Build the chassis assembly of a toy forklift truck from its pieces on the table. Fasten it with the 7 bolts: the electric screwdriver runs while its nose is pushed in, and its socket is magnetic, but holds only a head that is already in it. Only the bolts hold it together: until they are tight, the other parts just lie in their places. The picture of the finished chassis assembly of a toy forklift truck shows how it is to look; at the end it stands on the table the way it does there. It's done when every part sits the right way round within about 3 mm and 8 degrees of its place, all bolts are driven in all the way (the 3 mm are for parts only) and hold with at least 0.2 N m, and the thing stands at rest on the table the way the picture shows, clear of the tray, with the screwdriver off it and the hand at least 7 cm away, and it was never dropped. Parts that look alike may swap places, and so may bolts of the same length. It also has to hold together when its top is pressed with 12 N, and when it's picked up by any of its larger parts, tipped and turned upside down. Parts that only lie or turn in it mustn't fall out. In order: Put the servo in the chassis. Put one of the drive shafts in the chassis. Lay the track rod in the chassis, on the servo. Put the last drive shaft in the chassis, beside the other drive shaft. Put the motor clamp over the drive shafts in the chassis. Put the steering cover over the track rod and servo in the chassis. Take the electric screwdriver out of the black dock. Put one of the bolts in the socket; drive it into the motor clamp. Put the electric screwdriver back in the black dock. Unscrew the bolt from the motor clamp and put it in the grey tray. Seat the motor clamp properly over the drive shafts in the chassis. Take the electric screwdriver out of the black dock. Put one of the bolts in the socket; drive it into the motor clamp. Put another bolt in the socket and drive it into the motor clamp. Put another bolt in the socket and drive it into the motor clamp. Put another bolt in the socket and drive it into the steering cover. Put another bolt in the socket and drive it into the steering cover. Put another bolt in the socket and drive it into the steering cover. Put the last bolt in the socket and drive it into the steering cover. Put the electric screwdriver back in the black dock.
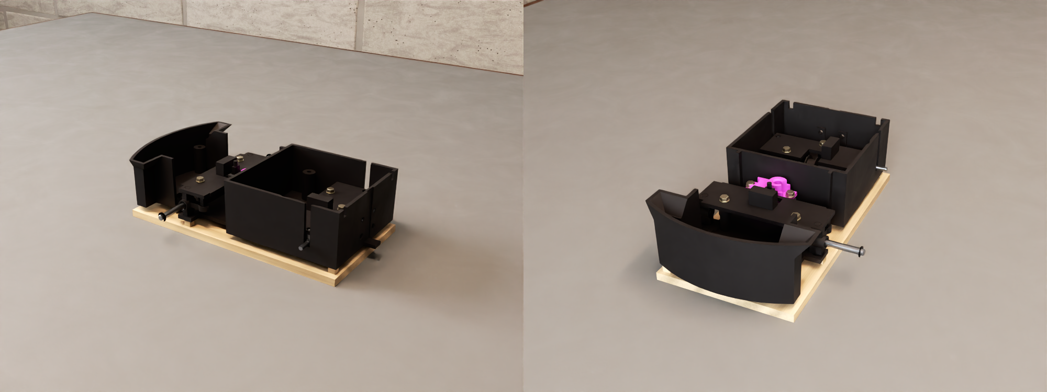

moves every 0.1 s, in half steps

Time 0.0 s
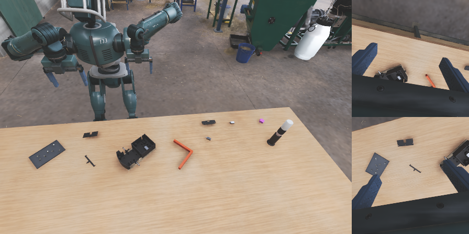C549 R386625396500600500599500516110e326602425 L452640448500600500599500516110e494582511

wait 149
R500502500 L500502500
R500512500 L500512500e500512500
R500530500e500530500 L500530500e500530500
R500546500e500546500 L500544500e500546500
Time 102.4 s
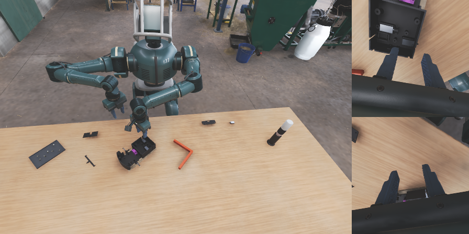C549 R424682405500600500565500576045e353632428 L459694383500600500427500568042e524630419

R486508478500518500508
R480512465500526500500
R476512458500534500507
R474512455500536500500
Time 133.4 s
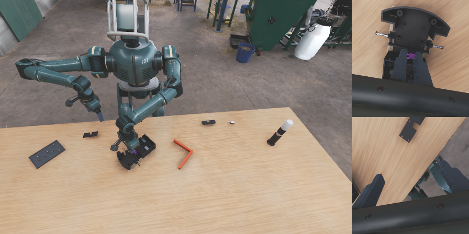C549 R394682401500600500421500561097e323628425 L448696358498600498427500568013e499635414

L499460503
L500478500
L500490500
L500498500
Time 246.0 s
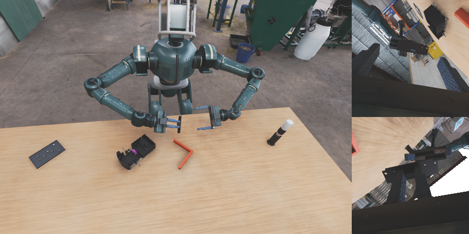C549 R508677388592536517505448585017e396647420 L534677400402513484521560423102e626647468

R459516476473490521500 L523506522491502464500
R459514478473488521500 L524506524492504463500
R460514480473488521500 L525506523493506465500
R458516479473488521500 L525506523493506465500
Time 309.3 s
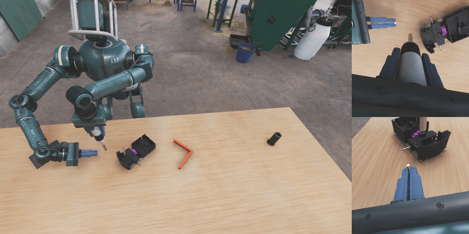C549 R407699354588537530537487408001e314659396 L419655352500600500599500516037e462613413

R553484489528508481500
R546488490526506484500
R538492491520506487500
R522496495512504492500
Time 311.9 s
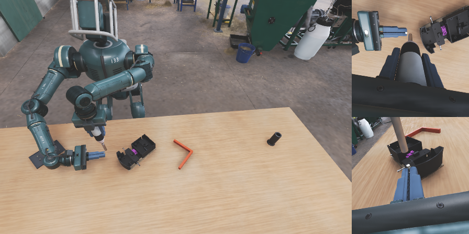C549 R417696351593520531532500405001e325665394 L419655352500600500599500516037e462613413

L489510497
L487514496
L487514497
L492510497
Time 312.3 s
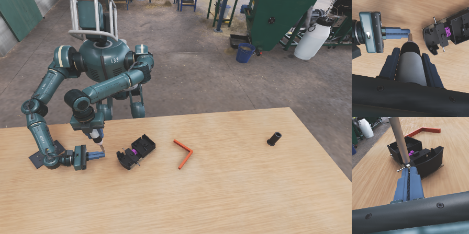C549 R417696351593520531532500405001e325665394 L417659352500600500599500516037e460615412

R500498500 L497508499
L500506500
L500504500500496500500
L500502500500462500500
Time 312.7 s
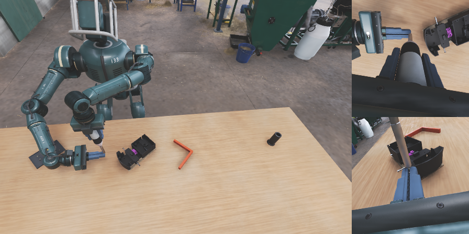C549 R417696351593521531532500405001e325665394 L416660351500600500598500520037e460616412

L500500500500422500500
L500500500500402500500
L498500501500398500500
L497500499500396500500
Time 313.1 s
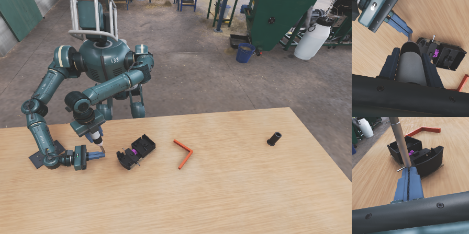C549 R417696351593521531532500405001e325665394 L416660351500600500560500580037e460615412

L497500499500398500500e492488502
L499500498500398500500
L500500500500404500500
L500500500500450500500
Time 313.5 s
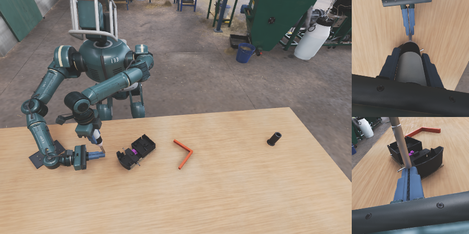C549 R417696351593521531532500405001e325665394 L416660351500600500494500600037e459613413

L500502500500502500500
hold
L500500500500502500500
L500498500
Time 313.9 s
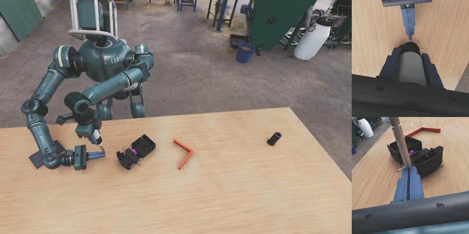C549 R417696351593521531532500405001e325665394 L416661351500600500498500600037e459613413

L500496500500498500500
hold
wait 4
L499496503
hold
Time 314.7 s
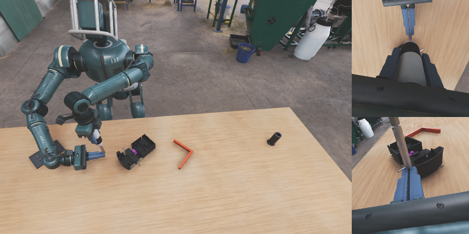C549 R417696351593520531532500405001e325665394 L416660351500600500498500600037e459613413

L500494500
L500494500
hold
hold
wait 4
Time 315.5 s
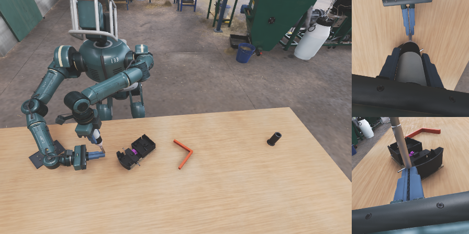C549 R417696351593520531532500405001e325665394 L416660351500600500498500600037e458613413

R500504500500500500515 L500498500
R500504500500500500507
hold
hold
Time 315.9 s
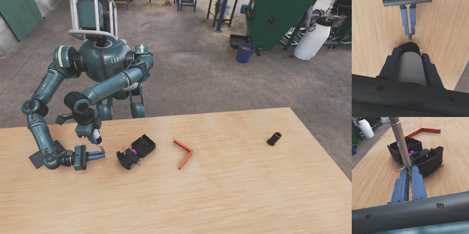C549 R417696351593520531532500405007e325665394 L416660351500600500498500600037e458613413

L501496502
L501486502500502500500
R501498502 L506472503500506500500
R510498511500504500500 L517474511500516500500
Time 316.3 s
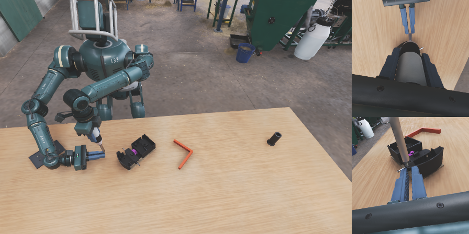C549 R417696351593520531532500405007e325665394 L417657351500600501500499600037e458612413

R525500523500508500500 L532486519500528500500
R545502540501512502500 L537496524500536500500
R559504553501518502500e473500509 L538496525500538500500
R567504560500520500500 L536496526500538500500
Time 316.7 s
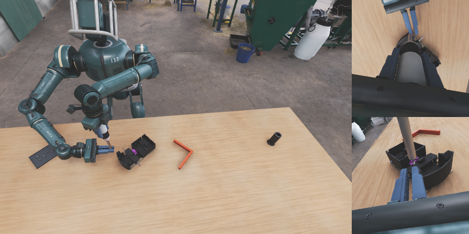C549 R428697361596521521521501402007e320666396 L425656356500600500528500596037e469610415

R572504562500522500500 L538496525500538500500
R574508565500522500500 L537500524502538499500
R571506567500524500500 L537498524500538500500
R570504565500524500500 L535498525500536500500
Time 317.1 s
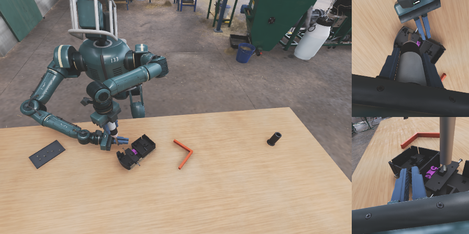C549 R444698375598521505505501400007e321669397 L433656362500600500554500584037e480610419

R571502563500522500500 L538496525500536500500
R563502553498518501500 L540498525502538499500
R553504542498516501500 L540498525500538500500
R533510525500510500500 L537498524500536500500e539500523
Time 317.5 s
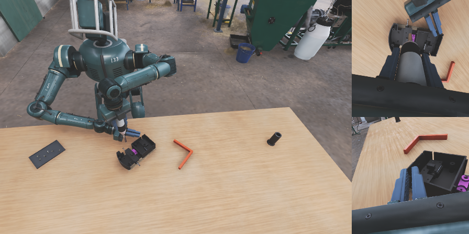C549 R457699385597521492492500400007e329669395 L441656367500600500575500566037e490610423

R512516510 L537496524500536500500
R500512500 L536498526502538499500
R500504500 L538498525502538499500
L539500523500536500500
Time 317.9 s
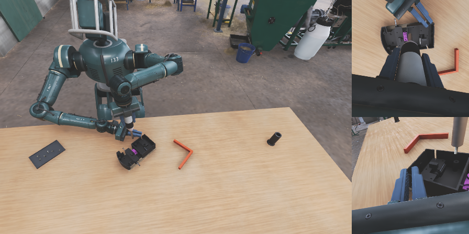C549 R457700386597521491491500400007e331671396 L449656372500600500589500546037e498611427

L537500524500536500500
L535504525500536500500
L533510524500534500500
L522526516500522500500
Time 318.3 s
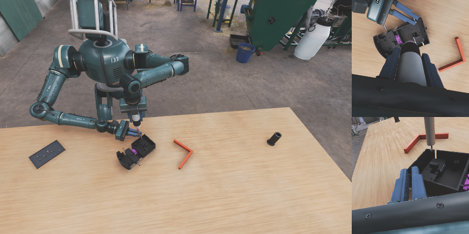C549 R457700386597521491491500400007e331671396 L457658377500600500598500518037e505614433

L511540508502510499500e513514507
L501548502
L497546499500500500500
L497540499
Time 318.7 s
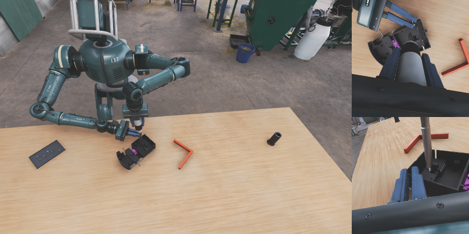C549 R457700386597521491491500400007e331671396 L457669377500600500599500516037e508618433

L498534501
L498520501
hold
hold
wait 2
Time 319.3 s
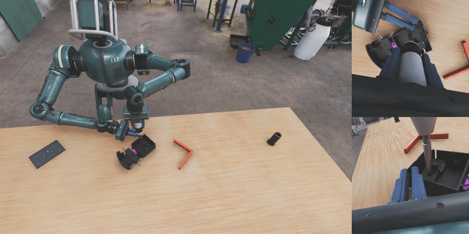C549 R457700386597521491491500400007e331671396 L457672378500600500599500516037e508620433

hold
hold
hold
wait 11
L502498499
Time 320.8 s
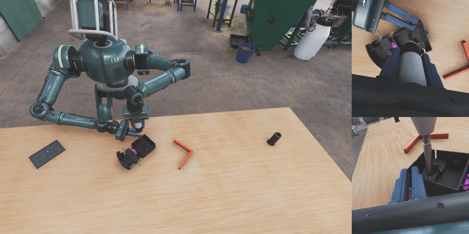C549 R457700386597521491491500400007e331671396 L457672378500600500599500516037e508620433

L505498497
hold
hold
hold
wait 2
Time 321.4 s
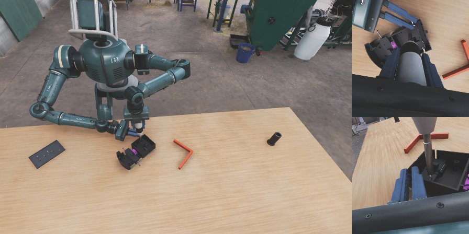C549 R457700386597521491491500400007e331671396 L458672377500600500599500516037e508621433

hold
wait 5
L499502498
L499506498
L500508500
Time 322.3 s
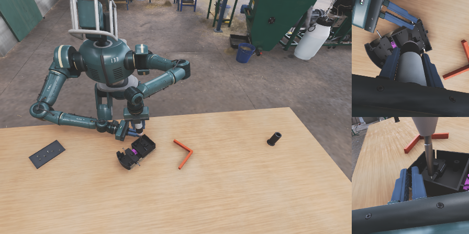C549 R457700386597521491491500400007e331671396 L458673377500600500599500516037e508621433

L500508500
L500508500
L500508500
L500510500
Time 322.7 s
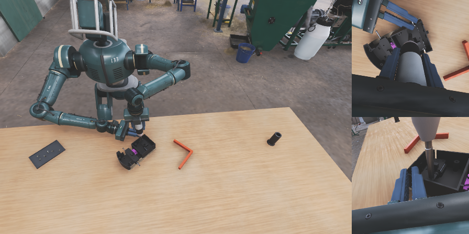C549 R457700386597521491491500400007e331671396 L458675377500600500599500516037e508622432

hold
hold
L500508500
hold
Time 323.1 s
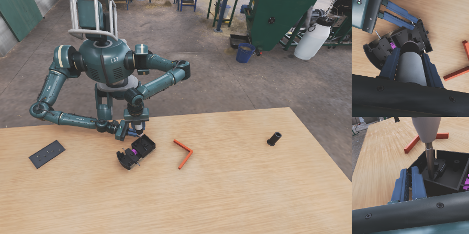C549 R457700386597521491491500400007e331671396 L458675377500600500599500516037e508622432

L501508502
L501508502
hold
L500510500
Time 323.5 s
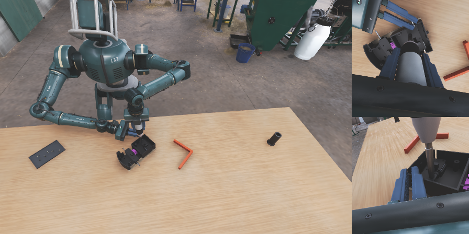C549 R457701386597521491491500400007e331671396 L458675377500600500599500516037e509622433

hold
L500508500
hold
L502508499
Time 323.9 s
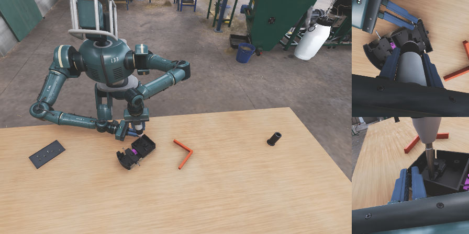C549 R457701386597521491491500400007e331671396 L458675377500600500599500516037e508622432

hold
L501510502
hold
hold
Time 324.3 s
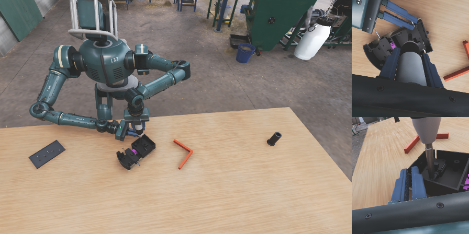C549 R457700386597521491491500400007e331671396 L458676377500600500599500516037e509622433

L500508500
hold
L500510500
hold
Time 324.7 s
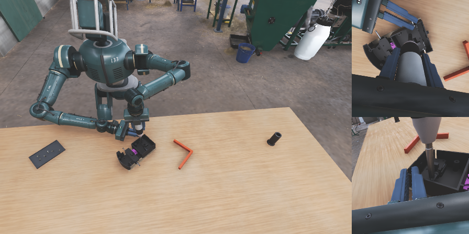C549 R457700386597521491491500400007e331671396 L458675377500600500599500516037e509622432

hold
hold
hold
hold
